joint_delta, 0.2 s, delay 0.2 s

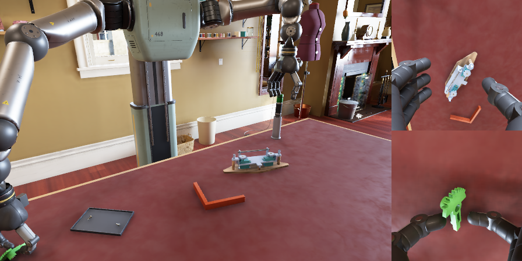R joints 68 56 -123 45 -41 23 -129, 464 -636 763, 0 0 -100, -74 -68 0, 25, tips 0 -22 129, 23 100 132, 0 21 130, -23 103 129. L joints 109 61 -115 115 -76 5 -37, 469 319 1031, 3 -5 -100, 100 0 3, 70, tips 0 44 145, 23 -43 146, 0 -44 147, -23 -43 147. Torso joints 831. Base. Camera 1122 -517 1256, -79 50 -35, 54 84 -2

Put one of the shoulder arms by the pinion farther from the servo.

R495496500492504503501501t500500500i500503497m500500500r500500500 Lt500500500i500500500m500500500r500500500 B500500500
